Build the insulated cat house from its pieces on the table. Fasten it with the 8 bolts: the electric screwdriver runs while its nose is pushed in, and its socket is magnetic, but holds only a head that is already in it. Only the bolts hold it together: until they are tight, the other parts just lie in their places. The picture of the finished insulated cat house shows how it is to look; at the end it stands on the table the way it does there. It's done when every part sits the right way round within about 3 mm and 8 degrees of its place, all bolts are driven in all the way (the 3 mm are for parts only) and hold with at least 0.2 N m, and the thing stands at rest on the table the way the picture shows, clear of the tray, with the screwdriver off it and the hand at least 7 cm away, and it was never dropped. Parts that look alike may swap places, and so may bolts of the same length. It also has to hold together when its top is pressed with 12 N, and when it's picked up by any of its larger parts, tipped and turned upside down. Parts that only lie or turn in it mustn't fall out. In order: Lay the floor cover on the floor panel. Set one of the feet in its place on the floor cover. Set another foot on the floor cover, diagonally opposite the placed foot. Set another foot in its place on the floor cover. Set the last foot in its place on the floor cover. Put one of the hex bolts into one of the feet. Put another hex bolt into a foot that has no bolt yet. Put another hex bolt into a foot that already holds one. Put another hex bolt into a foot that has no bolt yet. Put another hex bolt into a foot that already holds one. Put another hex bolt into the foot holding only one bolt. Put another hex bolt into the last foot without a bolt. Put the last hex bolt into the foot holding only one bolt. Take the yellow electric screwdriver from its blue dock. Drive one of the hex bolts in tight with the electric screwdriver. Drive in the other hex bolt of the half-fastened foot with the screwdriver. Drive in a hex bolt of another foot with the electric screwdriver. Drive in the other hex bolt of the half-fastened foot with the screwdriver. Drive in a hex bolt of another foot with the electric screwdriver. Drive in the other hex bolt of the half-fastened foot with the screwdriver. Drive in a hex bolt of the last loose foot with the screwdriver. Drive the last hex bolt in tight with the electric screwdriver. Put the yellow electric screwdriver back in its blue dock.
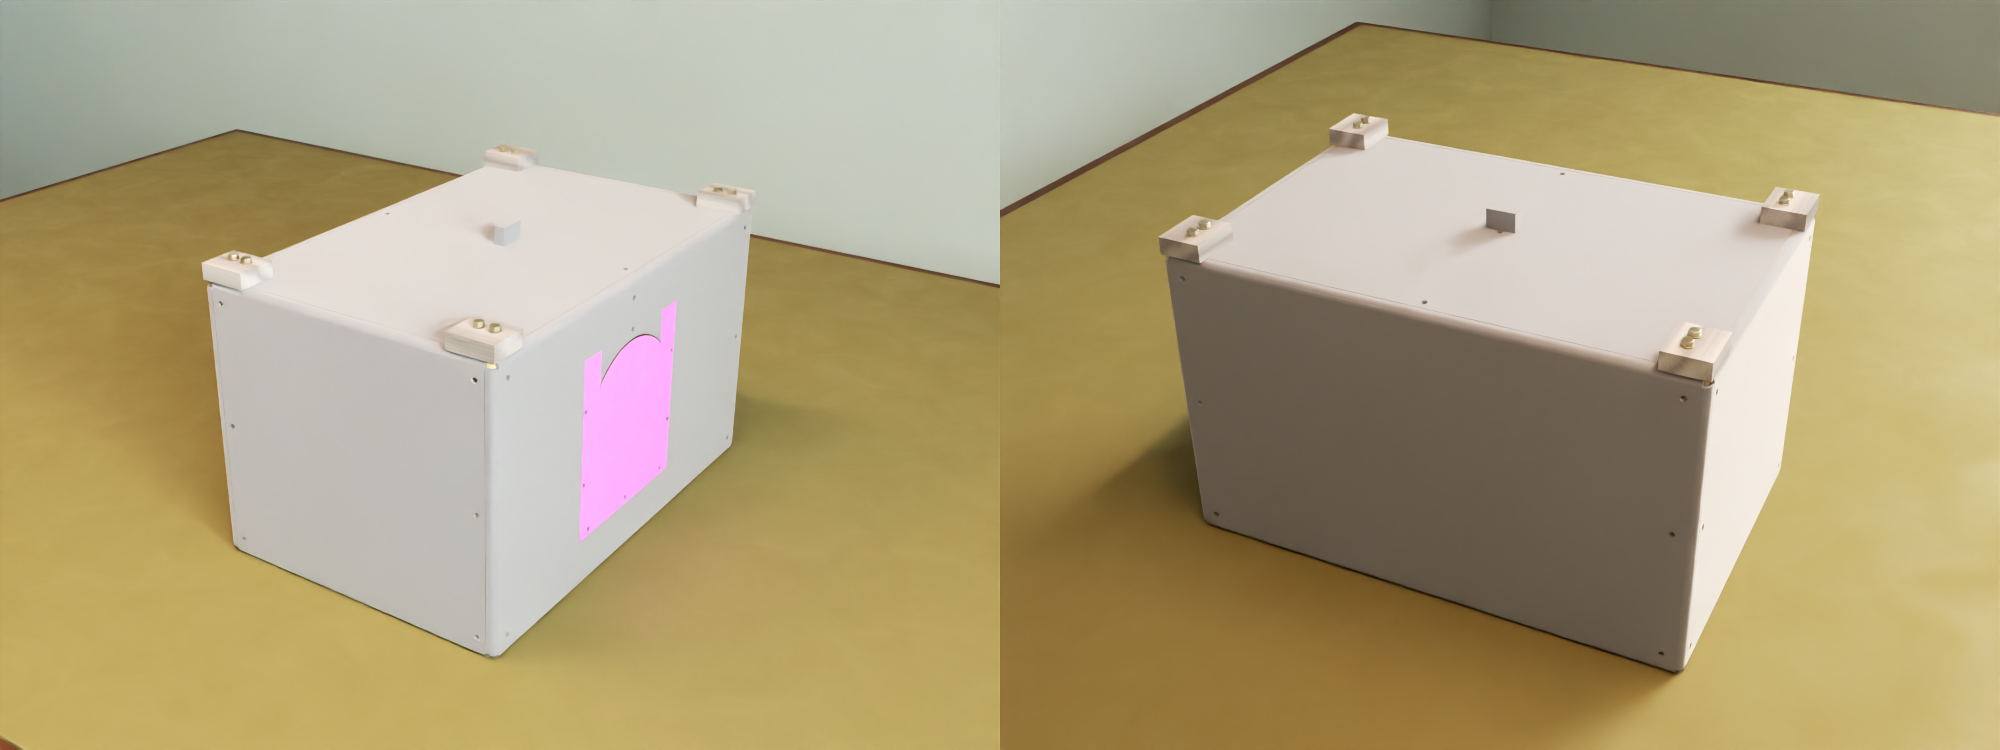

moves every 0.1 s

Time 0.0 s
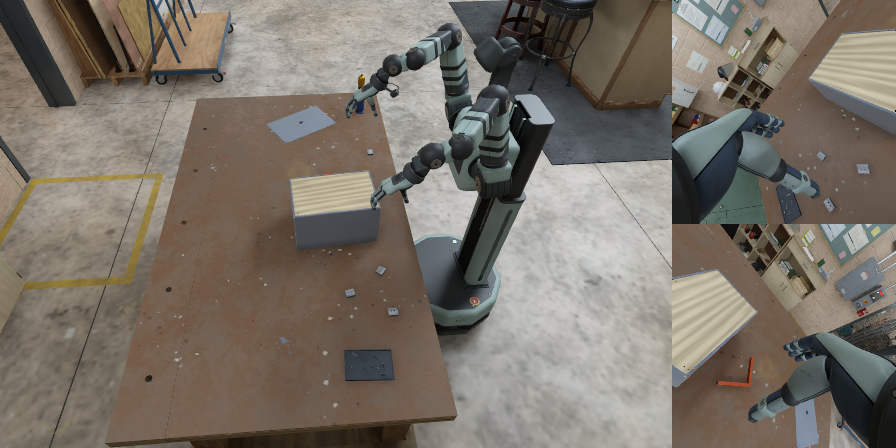C548 R527716574500600500400500493081t513490603i518589604m503589605r489590602e605667621 L544721469501600500600499507081t513510603i518411604m503411605r489410602e618665515

R501499501 L501499501
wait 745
R501496500 L501496500
R501490500e499490500 L501489500e499490499
R502481500e499480500 L502481500e498480500
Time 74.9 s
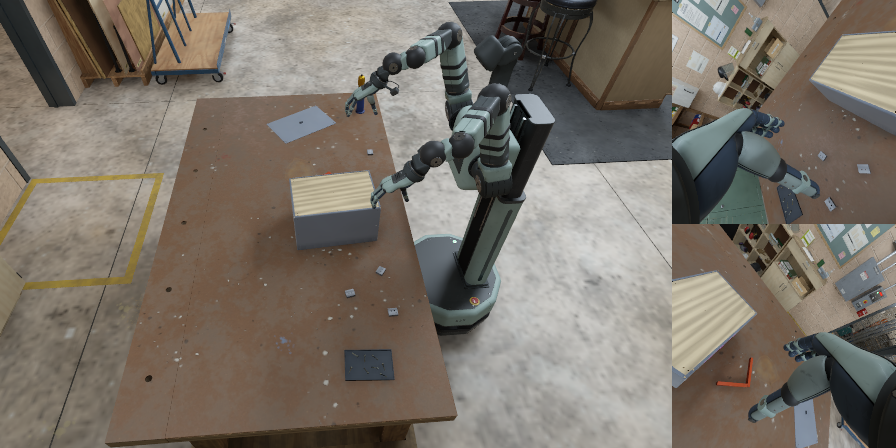C548 R527713574500600500400500493081t513490603i518589604m503589605r489590602e605665621 L544718469501600500600499507081t513510603i518411604m503411605r489410602e618664515

R502474501e498473501 L502474501e498473501
R502471501e498470500 L502471501e498470500
R501468501e498467500 L501468501e498467500
R501467501e498463500 L500467501e498463500
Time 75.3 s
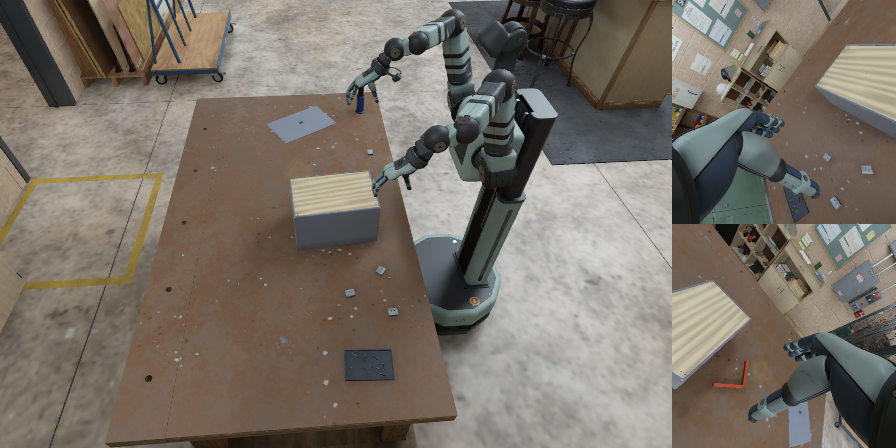C548 R528700574500600500400500493081t513490603i518589604m503589605r489590602e605655621 L544706469501600500600499507081t513510603i518411604m503411605r489410602e618653515

R501469500e497462501 L501468500e497461500
R501472500e496461502 L501471500e496461501
R501477500e495464503 L501477500e496464501
R501484501e495470503 L501485501e496470501
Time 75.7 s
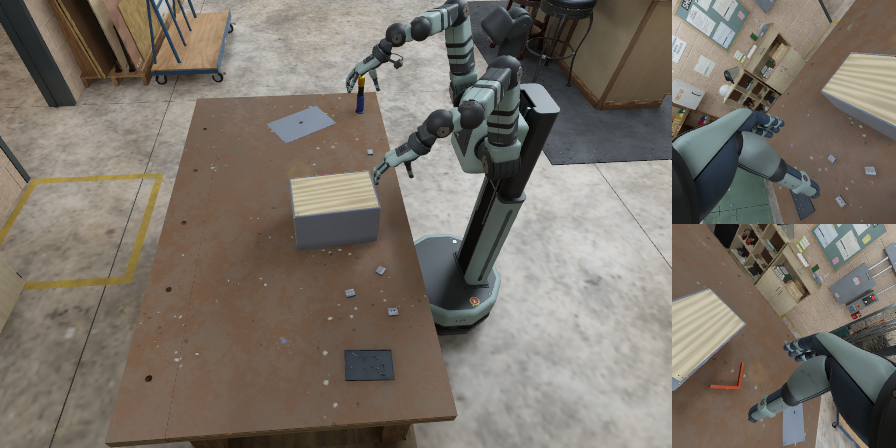C548 R528689574500600500400500493081t513490603i518589604m503589605r489590602e606645621 L544695469500600500600500507081t513510603i518411604m503411605r489410602e618643514

Re496479503 L501492501e496479502
L501498501
hold
hold
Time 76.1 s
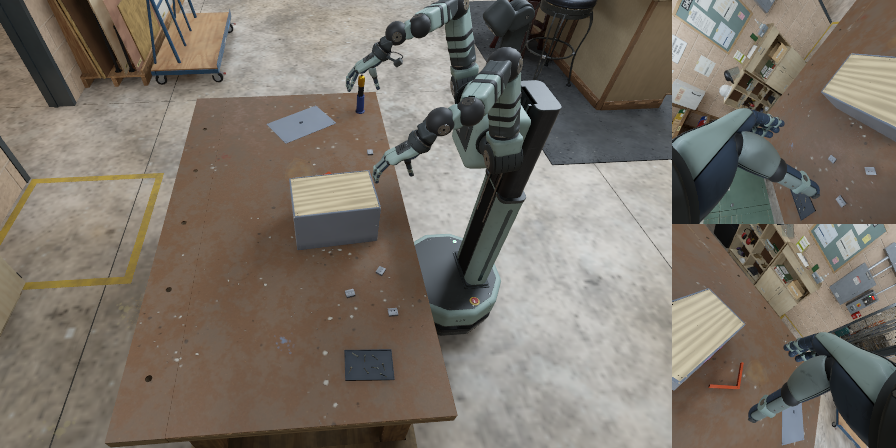C548 R527689574500600500400500493081t513490603i518589604m503589605r489590602e605639622 L544694469501600500600499507081t513510603i518411604m503411605r489410602e617638515

hold
hold
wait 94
Lm500503500
Li498500500m500520498r500513501
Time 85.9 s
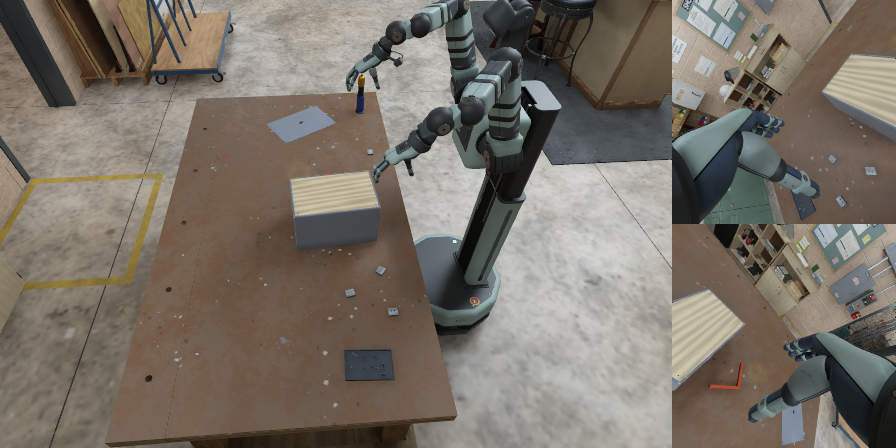C548 R528689574500600500400500493081t513490603i518589604m503589605r489590602e605639621 L544694469501600500600499507081t513510603i518411604m503411605r489410602e618638515

Li496500500m501543483r500537494
Li495500500m502547463r502553471
Lm501531463r502542456
Lm501512476
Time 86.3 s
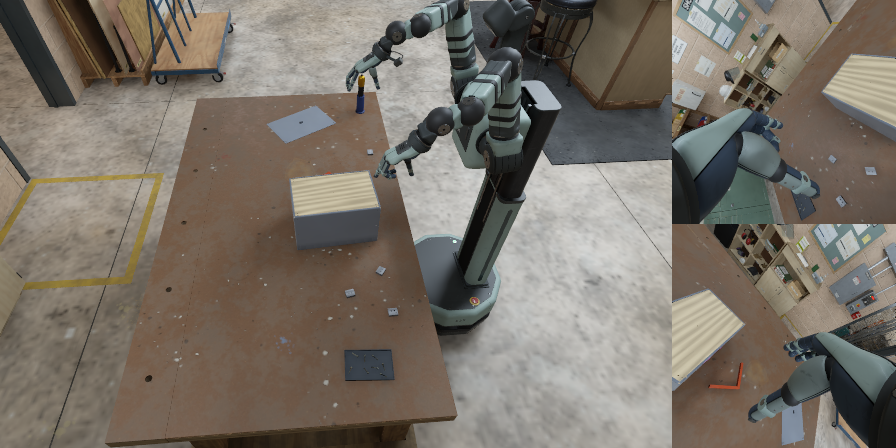C548 R528689574500600500400500493081t513490603i518589604m503589605r489590602e605639621 L544694469501600500600499507062t513510603i513412604m505461574r491463577e618638515

hold
Lm500501495r500501494
Lr500500496
hold
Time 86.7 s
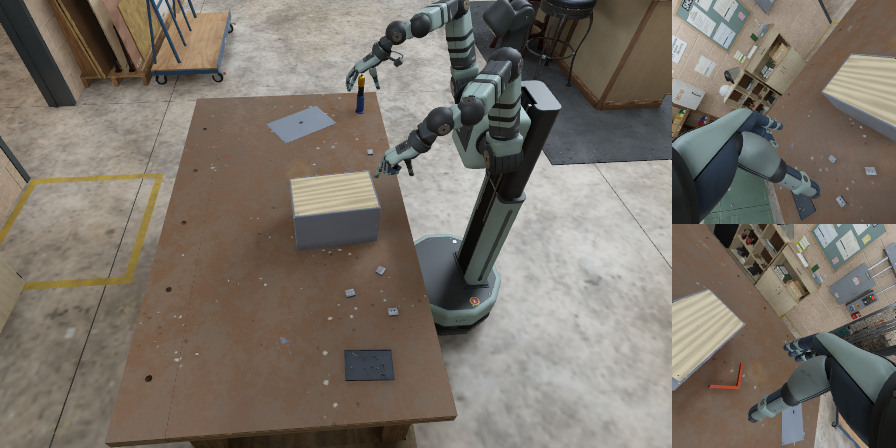C548 R528689574500600500400500493081t513490603i518589604m503589605r489590602e605639621 L544694469501600500600500507060t513511603i513413604m505463564r491467558e618638515

hold
R501498503499500500500
R501497508497499499500e495503512
R501499518495499498500e491507526
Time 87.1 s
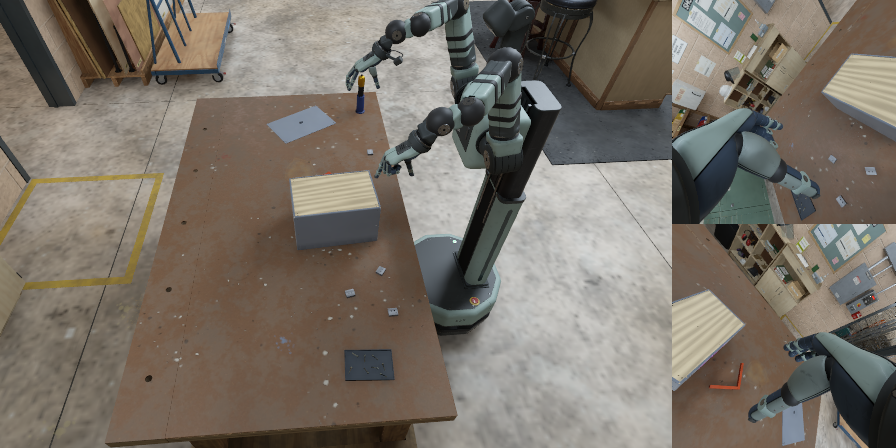C548 R527688574500600499400500493081t513490603i518589604m503589605r489590602e604640624 L544694469501600500600500507060t513511603i513413604m505463563r491467556e618638515

R500503528494499498500e487513538
R499509537493499498500e485520547
R497515543493500499500
R495522543494501499500e494524546
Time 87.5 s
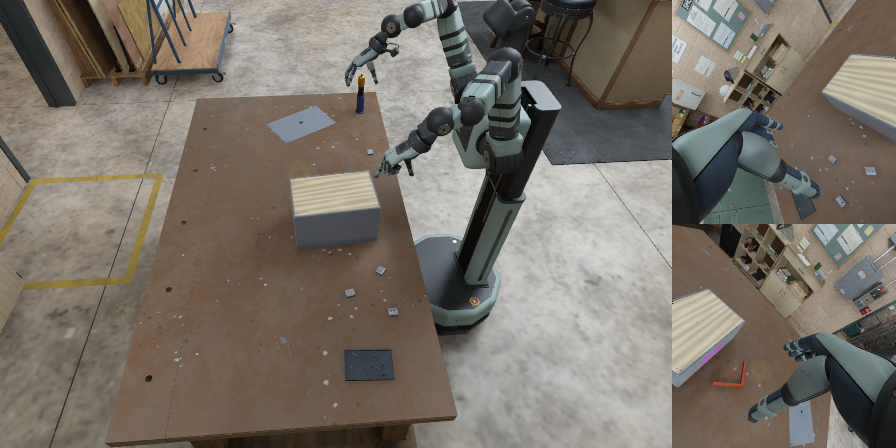C548 R527692589503599489400502492081t513490603i518589604m503589605r489590602e600647642 L544694469501600500600499507060t513511603i513413604m505463563r491467556e618638515

R493526541495501500500
R491529539496502500500
R491530538496503501500
R491532537497504502500
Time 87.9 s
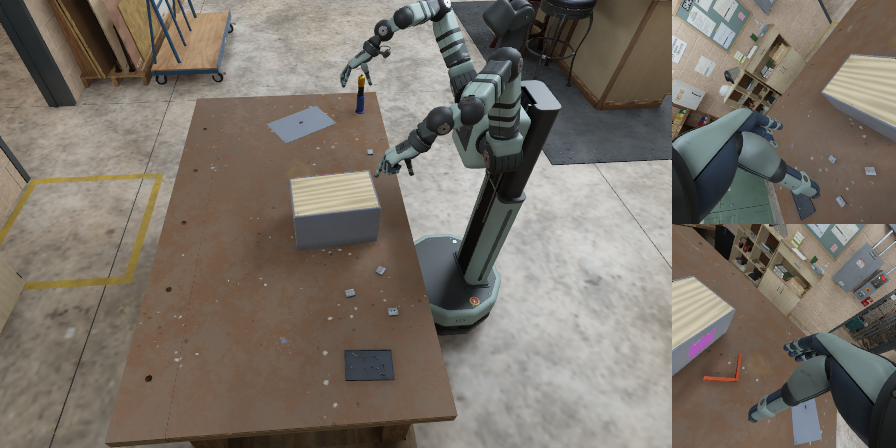C548 R523704605503598482400502494081t513490603i518589604m503589605r489590602e599657658 L544694469501600500600500507060t513511603i513413604m505463563r491467556e618638515

R490533537498504502500
R489534536498505502500
R488534534499505503500
R489534533500506503500
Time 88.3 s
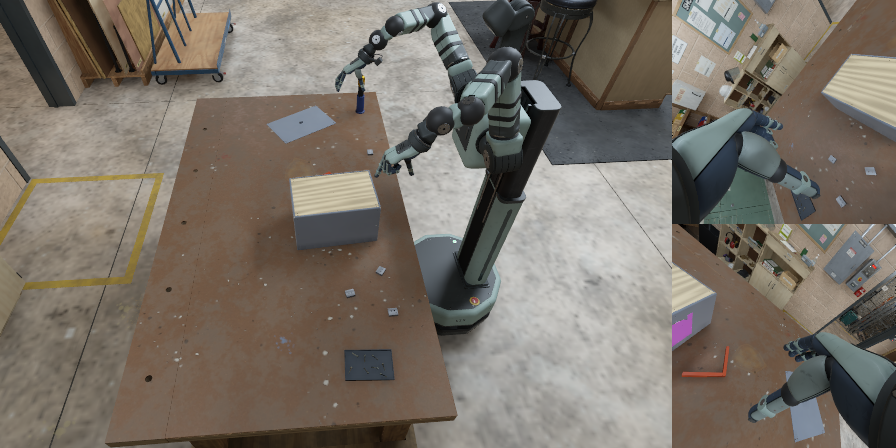C548 R518718620498598479400498501081t513490603i518589604m503589605r489590602e600668668 L544694469501600500600500507060t513511603i513413604m505463563r491467556e618638515

R491532532500506503500
R489531531500507504500
R487532530501508505500
R486529527502508505500
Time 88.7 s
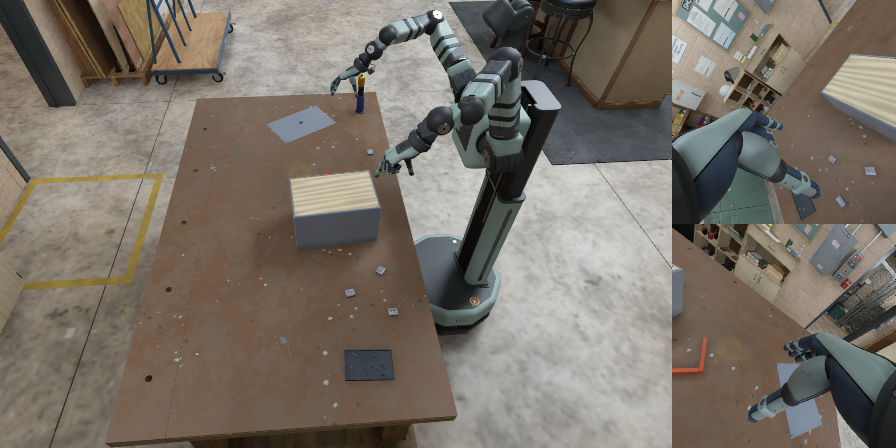C548 R513730632492598479401494509081t513490603i518589604m503589605r489590602e600677674 L544694469501600500600500507060t513511603i513413604m505463563r491467556e618638515

R488526523502507505500
R492519516501506504500
R496512510501505503500
R499506504
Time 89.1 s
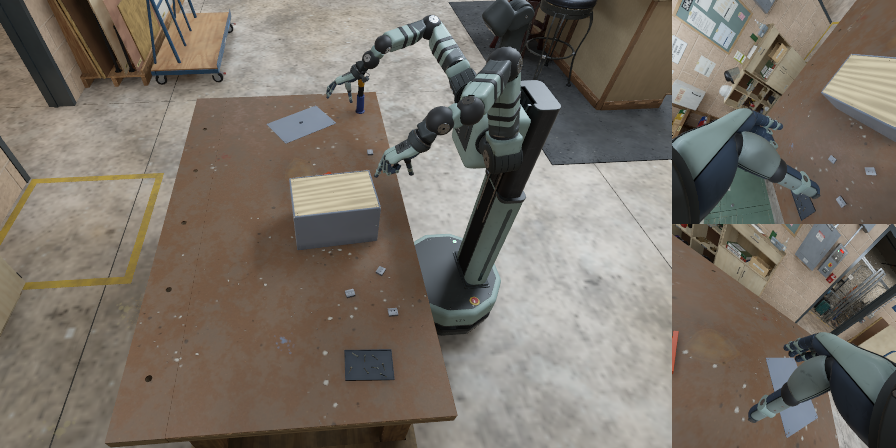C548 R508741642484597483403488519081t513490603i518589604m503589605r489590602e599682676 L544694469501600500600499507060t513511603i513413604m505463563r491467556e618638515

hold
hold
hold
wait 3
B501497496
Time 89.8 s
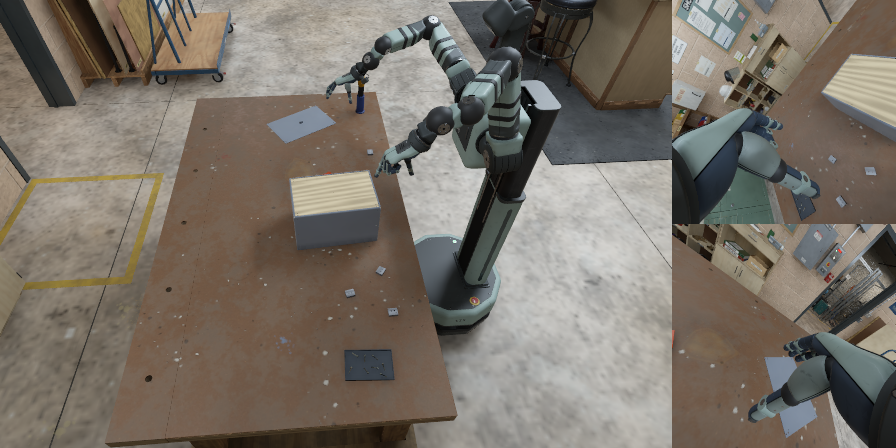C548 R508742642484597483403487520081t513490603i518589604m503589605r489590602e599682676 L544694469501600500600500507060t513511603i513413604m505463563r491467556e618638515

B503488487
R501499501 B505475474
B507462462
B509453452
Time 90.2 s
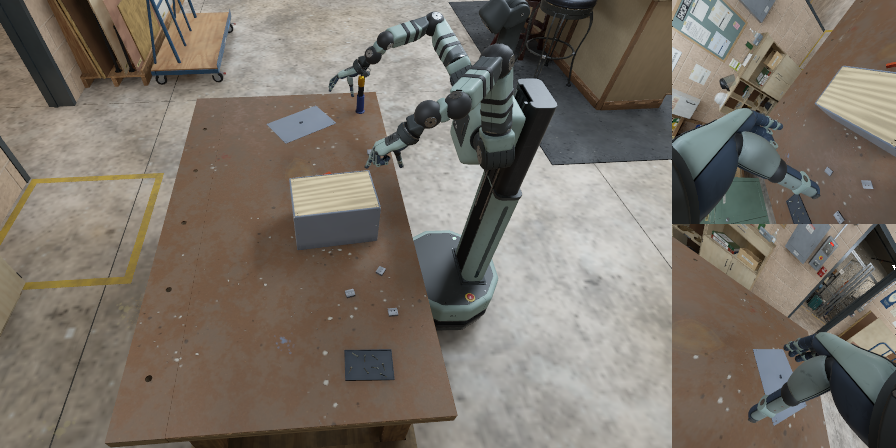C548 R511741658483597485404487526081t513490603i518589604m503589605r489590602e605682689 L536694483500600501600500500060t513511603i513413604m505463563r491467556e612638526

B511446444
B511442439
B510441439
B510444442
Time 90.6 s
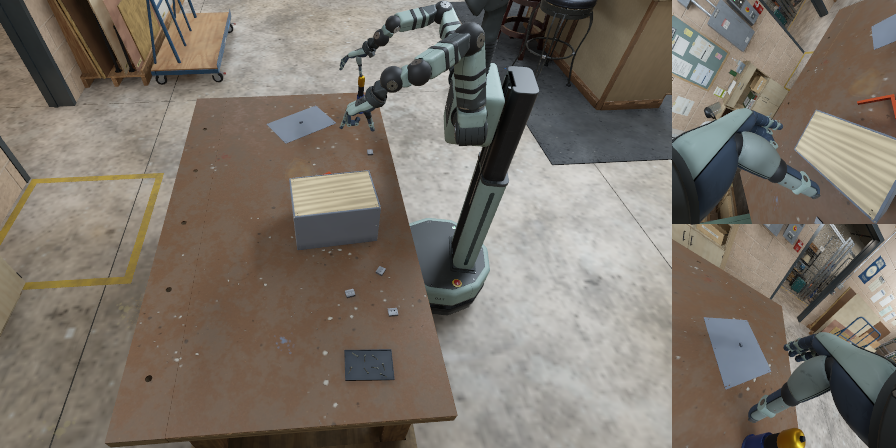C548 R524742706481597487410488542081t513490603i518589604m503589605r489590602e621682718 L518694530501600500599499483060t513511603i513413604m505463563r491467556e601638556

B510449447
B508457455
B506467465
B504480478
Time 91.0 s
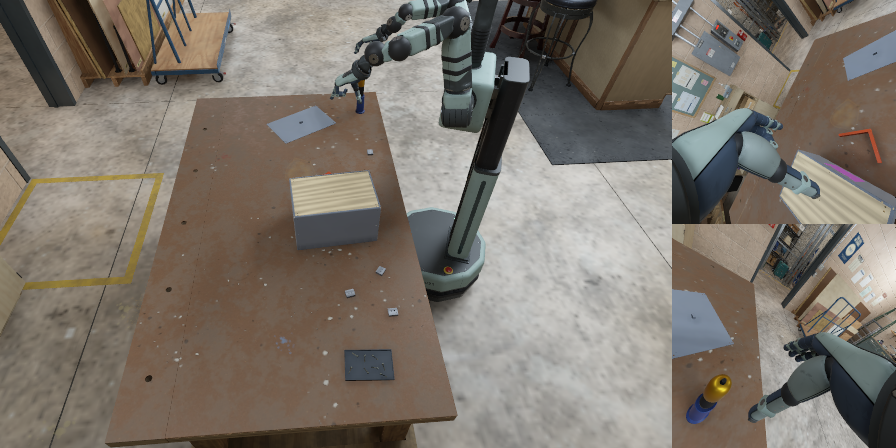C548 R540742741479597490417488554081t513490603i518589604m503589605r489590602e638682738 L512694567500600499596499470060t513511603i513413604m505463563r491467556e596638581

B503491489
B505492490
B511484480
B519471466
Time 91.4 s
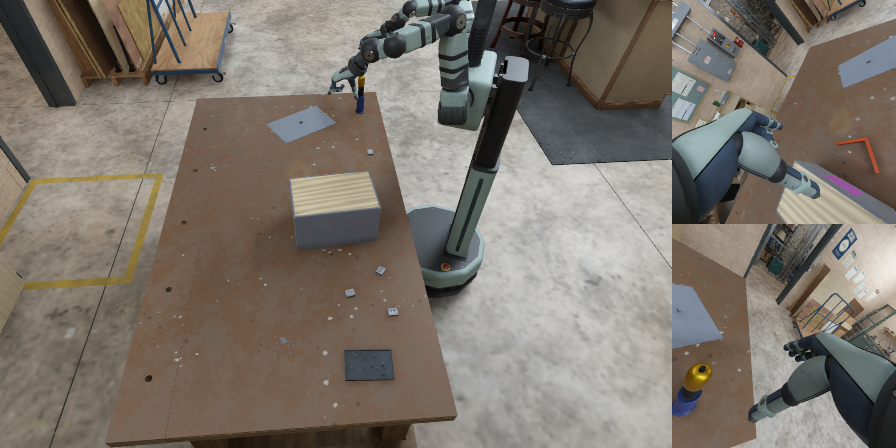C548 R545740747478597492419487557081t513490603i518589604m503589605r489590602e642682744 L509694573500600501594500466060t513511603i513413604m505463563r491467556e594638588

B526461453
B531452443
B533447436
B534445435
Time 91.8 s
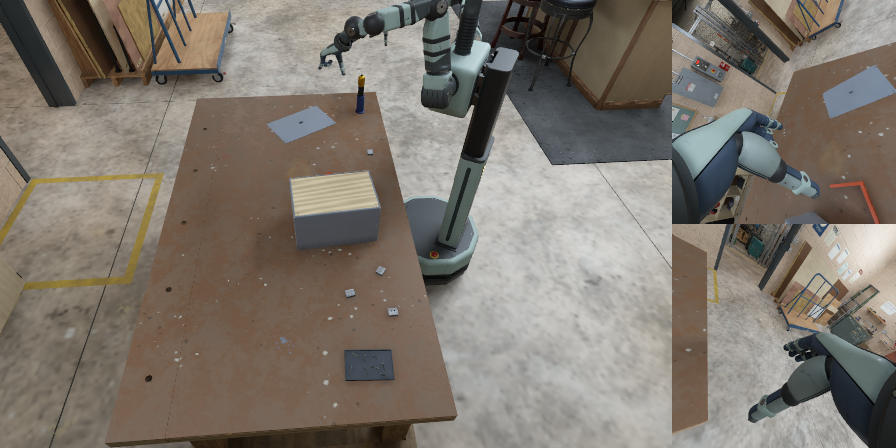C548 R561742785478597494429488569081t513490603i518589604m503589605r489590602e658682764 L499694620501600499588499452060t513511603i513413604m505463563r491467556e586638619

B533447437
B529453443
B525459450
B520469462
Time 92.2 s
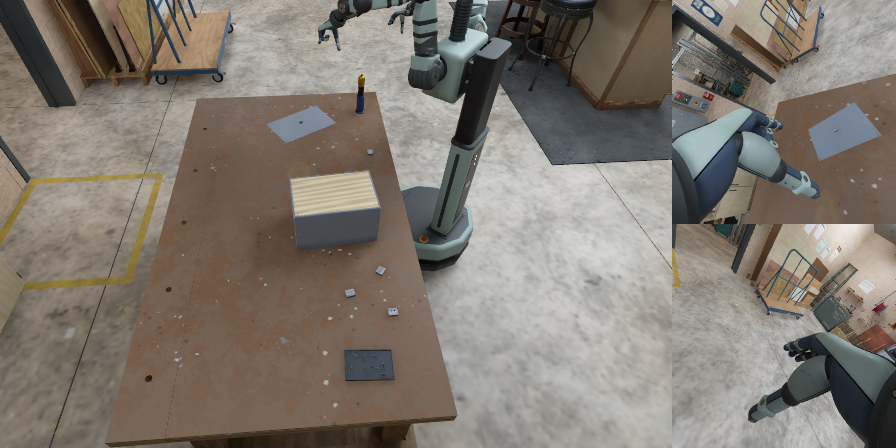C548 R584742817477597498440488579081t513490603i518589604m503589605r489590602e678682783 L497694663500600499579499439060t513511603i513413604m505463563r491467556e582638651

B513481476
B505492490
hold
hold
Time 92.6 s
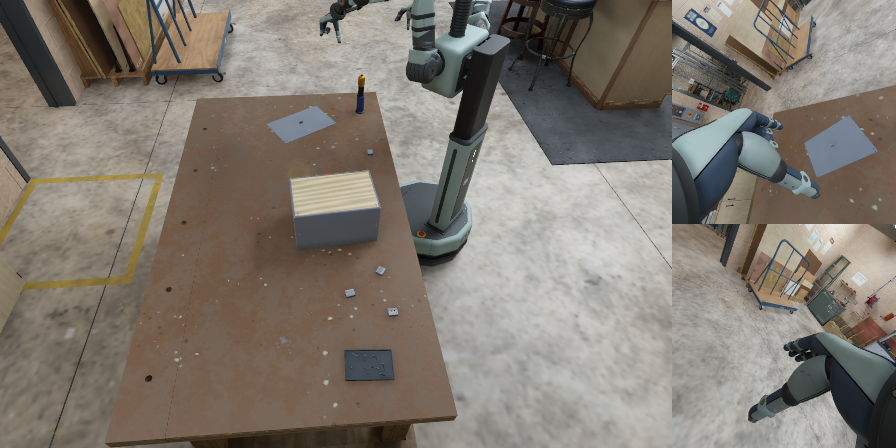C548 R594742827477597499445487583081t513490603i518589604m503589605r489590602e683682787 L498694679500600499576499435060t513511603i513413604m505463563r491467556e582638659

hold
hold
hold
hold
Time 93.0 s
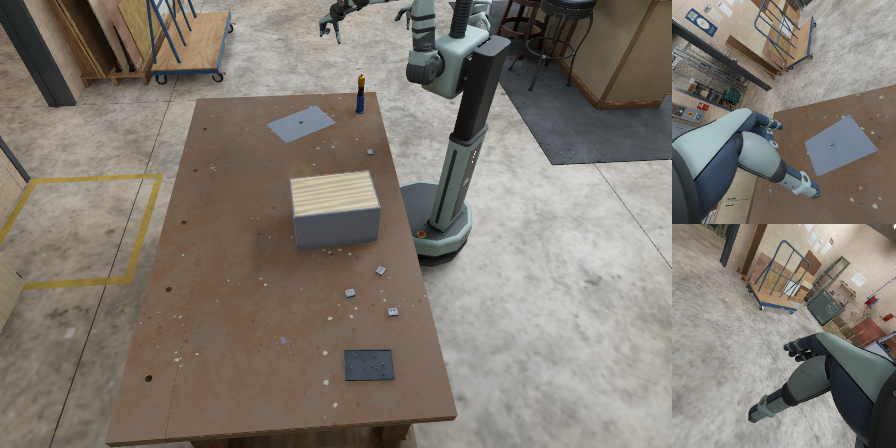C548 R593741827477597500445487583081t513490603i518589604m503589605r489590602e683682787 L498694678500600500576500435060t513511603i513413604m505463563r491467556e582638659

hold
hold
hold
hold
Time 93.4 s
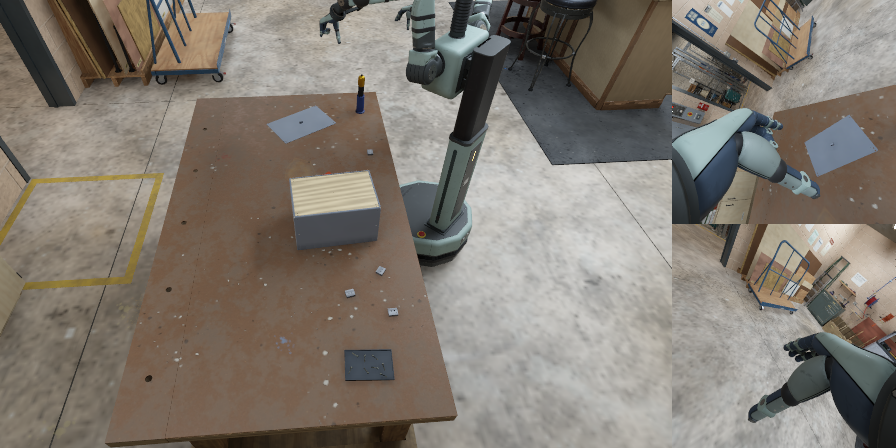C548 R594741827477597500445487583081t513490603i518589604m503589605r489590602e683682787 L498694678500600500576500435060t513511603i513413604m505463563r491467556e582638659

hold
Li500501500
L500499499t500497501i500503501
L498498498501499500500t500495501e497501504
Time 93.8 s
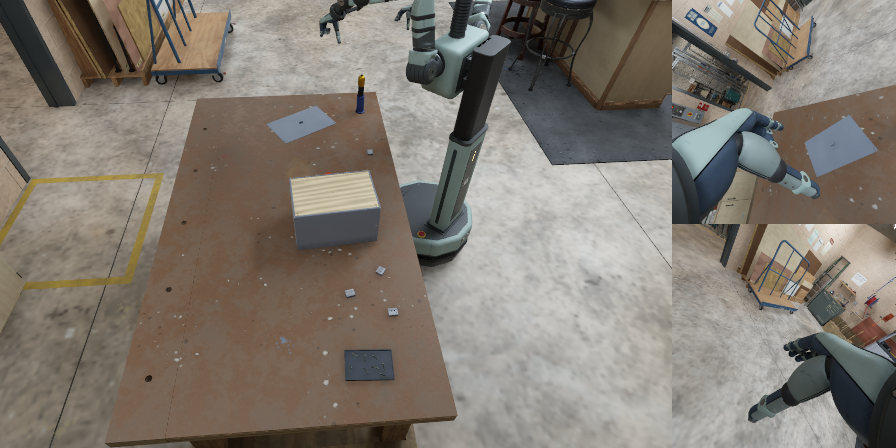C548 R594742827477597499445487583081t513490603i518589604m503589605r489590602e683682787 L498694679500600499576499435058t513510603i513416605m505463563r491467556e582638659

L495500498503497501500t500492501i500504500
L492503498504495501500t500493501i500504500
L487510498505493501500t500492500i500506500
L482517499506491502500t500495500i500506499
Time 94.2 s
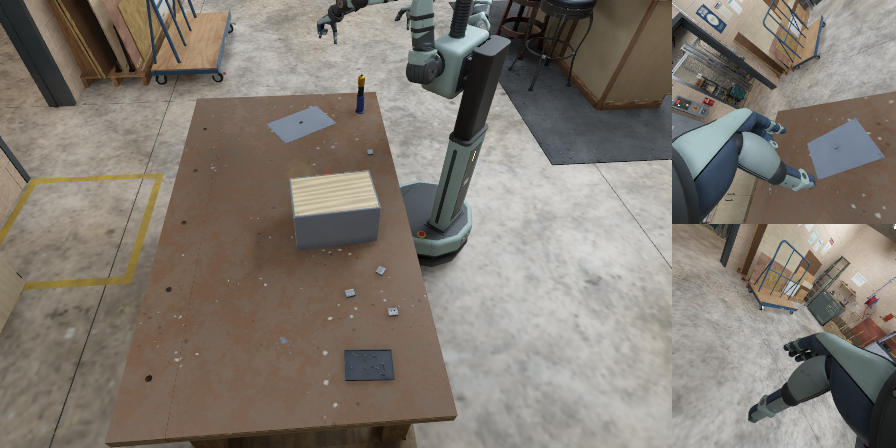C548 R594742827477597499445487583081t513490603i518589604m503589605r489590602e683682787 L494695679499600504580503440046t513501605i513423607m505463563r491467556e580638660

L479526500506489502500t500496500
L478532500505488501500t500496500i500498499
L478539501504487501500t500493500i500488499
L477541502504486501500t500497500i500492500
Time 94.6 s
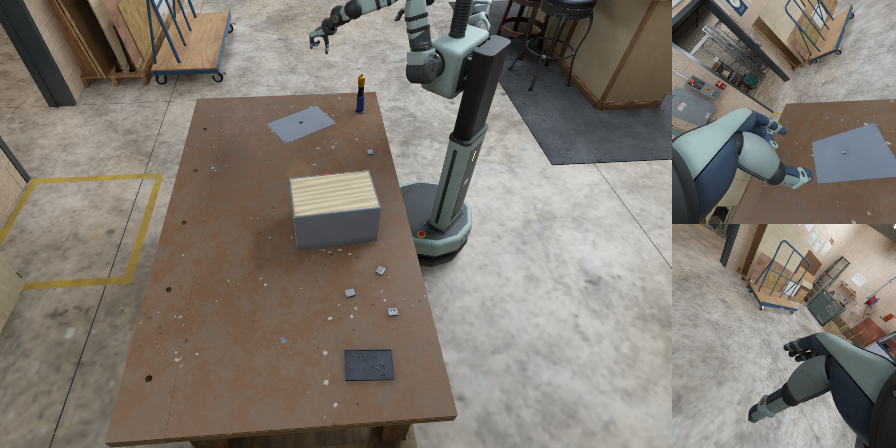C548 R594742827477597499445487583081t513490603i518589604m503589605r489590602e683682787 L486706680496599511588508452040t513497605i513424606m505463563r491467556e572641665

L477543503504485501500t500492500i501512499m500500499r500500498
L479544505503484500500t501479498i502531498m500500497r500500497
L480546506501484500500t502466493i503542491e477524528
L481546507501484500500t503462486i504538484m500500497r500500497
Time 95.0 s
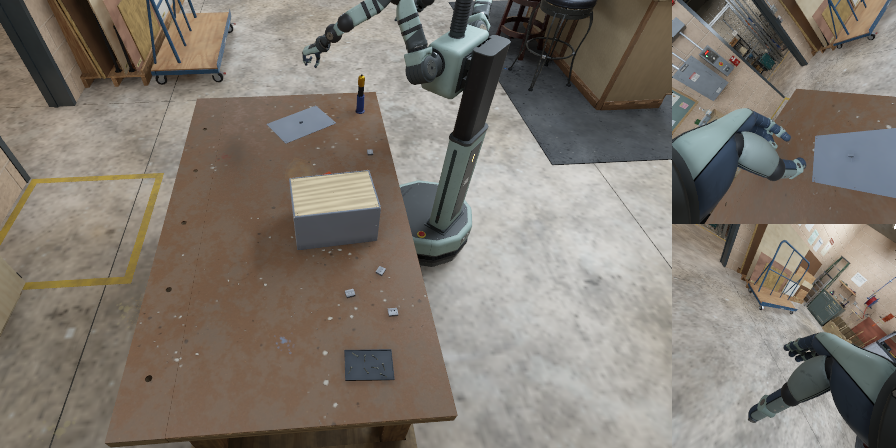C548 R593742827477597500445487583081t513490603i518589604m503589605r489590602e683682787 L477724682494599514596510473018t513482604i514440605m505463561r491466554e562649674

L483546508500483499500t499508501i498491501m500500502r500500502
L484546509500483499500m500500502
L486546510500483499500
L487547510499483498500m500500501
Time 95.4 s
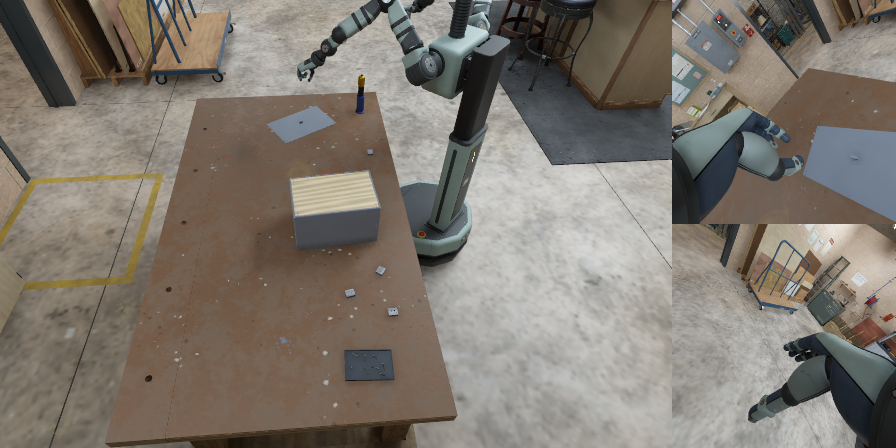C548 R594742827477597499445487583081t513490603i518589604m503589605r489590602e683682787 L468747687492599512600508500017t513481604i513440605m505463561r491467555e554661684

L488547511498482498500
L489547511498482498500
L491548511498482497500
L492549512498483497500
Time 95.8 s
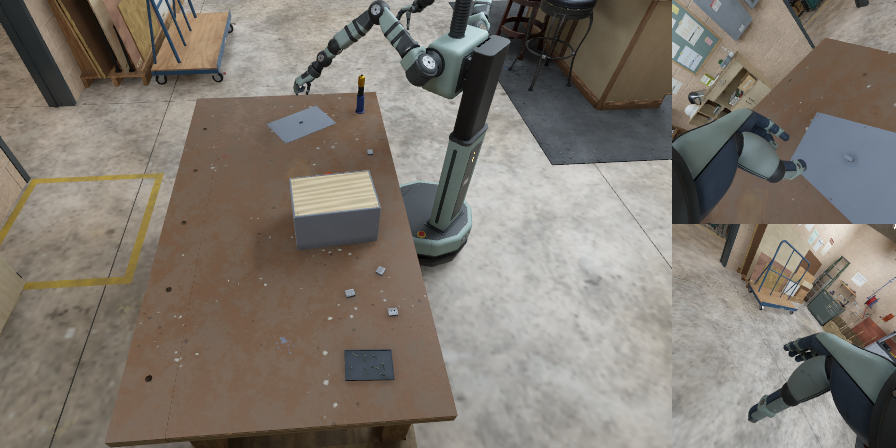C548 R594742827477597499445487583081t513490603i518589604m503589605r489590602e683682787 L464767692494600507597504526021t512484604i512438605m505463562r491466555e547676692

L492549512497483497500
L492548510497483496500
L494544509497485497500
L496540509498487497500
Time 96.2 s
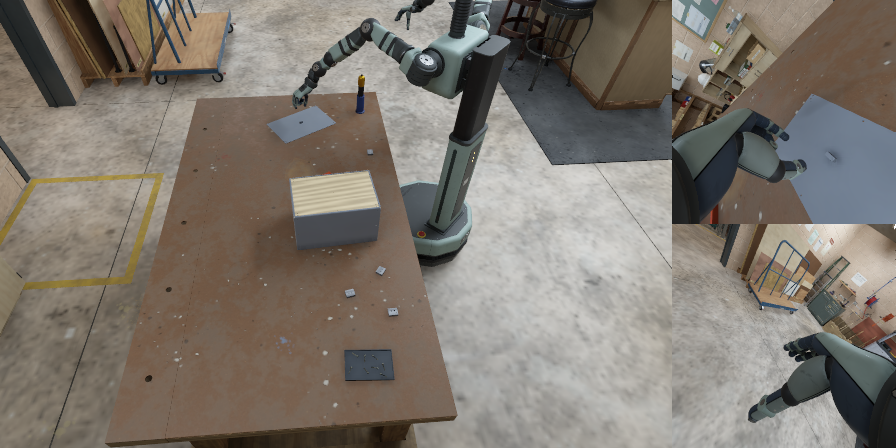C548 R593742827477597499445487583081t513490603i518589604m503589605r489590602e683682787 L461787697498600502588501548021t512484604i512438605m505463562r491466555e541695695

L497531507498490498500
L498521503499494499500
L500512500500497499500
hold
